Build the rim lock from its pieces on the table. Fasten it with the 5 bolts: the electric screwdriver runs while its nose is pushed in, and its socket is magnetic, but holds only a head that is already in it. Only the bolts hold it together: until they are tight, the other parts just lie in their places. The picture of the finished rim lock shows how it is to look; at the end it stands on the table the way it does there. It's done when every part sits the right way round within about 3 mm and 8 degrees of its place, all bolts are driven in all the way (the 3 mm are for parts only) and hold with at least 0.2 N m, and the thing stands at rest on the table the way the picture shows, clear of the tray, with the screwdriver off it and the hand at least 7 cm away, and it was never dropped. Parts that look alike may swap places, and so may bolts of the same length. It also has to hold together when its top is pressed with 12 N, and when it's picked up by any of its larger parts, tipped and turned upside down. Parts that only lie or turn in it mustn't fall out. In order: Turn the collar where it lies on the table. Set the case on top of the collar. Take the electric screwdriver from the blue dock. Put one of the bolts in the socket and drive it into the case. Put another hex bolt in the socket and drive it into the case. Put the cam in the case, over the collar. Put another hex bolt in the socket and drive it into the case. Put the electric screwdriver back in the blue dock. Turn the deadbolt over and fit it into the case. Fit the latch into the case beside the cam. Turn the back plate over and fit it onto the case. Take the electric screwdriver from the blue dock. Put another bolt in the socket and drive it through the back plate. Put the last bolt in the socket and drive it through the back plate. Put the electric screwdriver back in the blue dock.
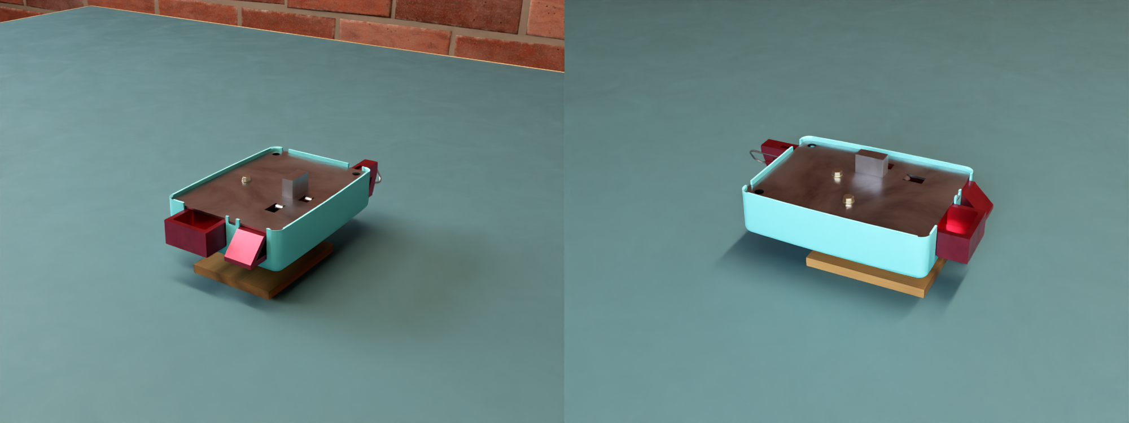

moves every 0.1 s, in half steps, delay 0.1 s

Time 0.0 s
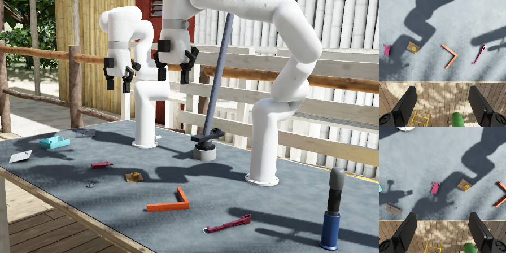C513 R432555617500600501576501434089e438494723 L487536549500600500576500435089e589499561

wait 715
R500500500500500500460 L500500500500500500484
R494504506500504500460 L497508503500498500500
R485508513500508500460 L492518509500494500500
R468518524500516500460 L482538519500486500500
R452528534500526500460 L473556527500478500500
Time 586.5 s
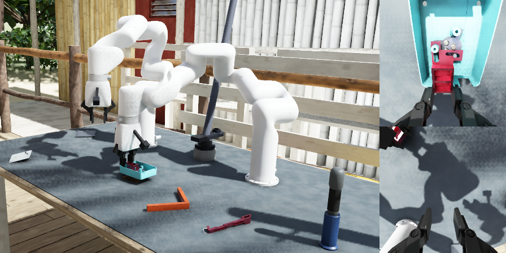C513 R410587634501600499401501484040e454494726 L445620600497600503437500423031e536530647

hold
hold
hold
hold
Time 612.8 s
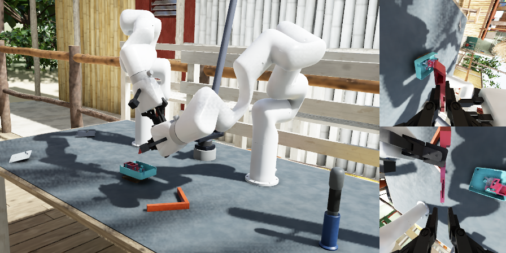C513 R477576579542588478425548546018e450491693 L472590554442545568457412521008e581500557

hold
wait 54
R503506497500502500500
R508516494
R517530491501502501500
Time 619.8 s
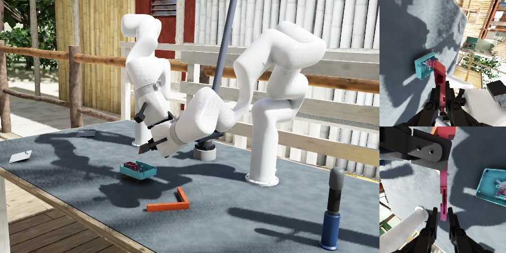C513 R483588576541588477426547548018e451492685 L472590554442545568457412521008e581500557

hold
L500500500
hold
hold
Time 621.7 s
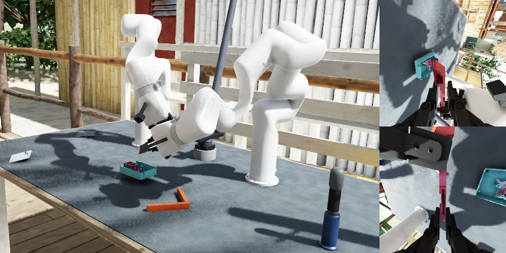C513 R483588576541588477426547548009e451492685 L472590554442545568457412521017e581500557

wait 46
L504496496
L513490487
L524484476499500499500e503488523
L535478464497500497500
R496494501 L541478467489502492500
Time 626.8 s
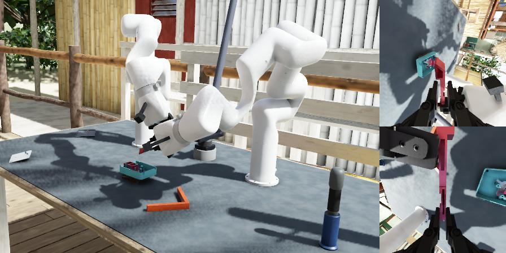C513 R483588576541588477426547548009e451492685 L475588551442545568457412521017e582498560

R492486503501504501500 L546488478474504483500e472464588
R487490499506514503500 L549502498464510473500e498474582
R489504494511524503500 L558512501462510468500
R490518493517534503500 L561508495459508468500
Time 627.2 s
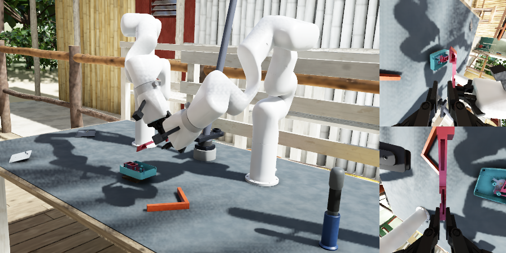C513 R481586576539589477428545553009e451492686 L485585546450563560448423537017e581493575

R489522489521544504500 L559504497453510468500
R486526489524550504500 L562504497450510465500
R486528489523552505500 L561502495449510464500
R484526487521552507500 L558502495450510465500
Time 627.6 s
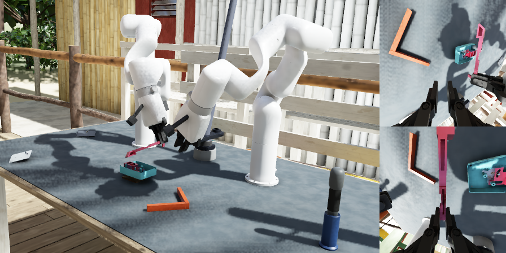C513 R479591574531593481448533579009e451493681 L498587545472589537436454561017e595494582

R487526487521552507500 L551502497456508468500
R486528486520554505500 L542502497463508475500
R486528489518554507500 L528500497473506482500
R487526487516554510500 L516498498484502487500
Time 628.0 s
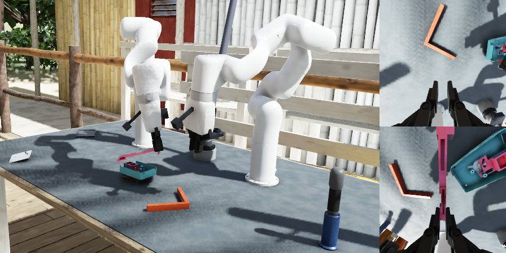C513 R476597571520597486484517597009e452495675 L510587544495600507434491574017e602496591

R487526487516554510500
R484526487516554510500
R486526486514556511500e522518469 L500500500
R489526489511552511500
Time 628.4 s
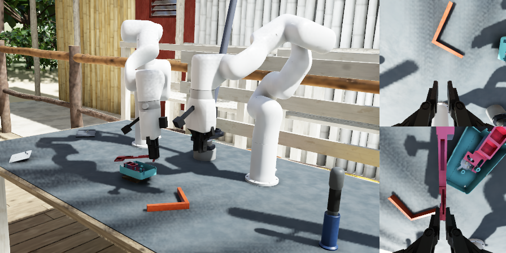C513 R472603568509599493524505597009e454498668 L512587544500600500434500575017e602496593

R490522490509548511500
R489518492507540510500
R496514496504526507500
R497508497503516506500
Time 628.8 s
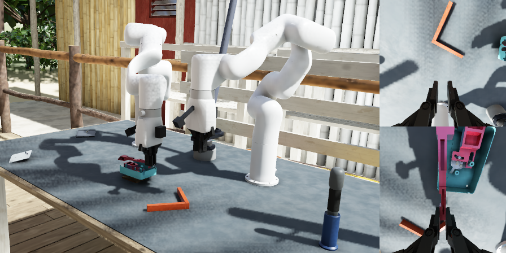C513 R470608565499600499559501581009e459502662 L512587544500600500434500575017e602496593

hold
hold
hold
hold
hold
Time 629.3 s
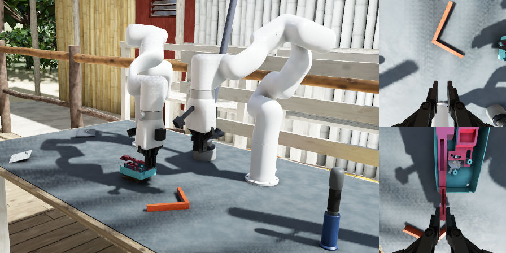C513 R469609565498600500563501578009e459503662 L512587544500600500434500575017e602496593

hold
R500498500501502501500
hold
hold
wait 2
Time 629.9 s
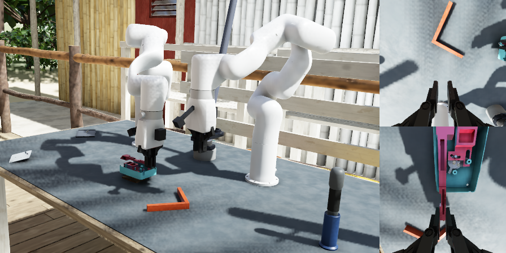C513 R469609565497600500563501577009e459503661 L512587544500600500434500575017e602496593

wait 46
R499500501
R493506504501500499500
R487514510503502497500
R487522510
R496526504
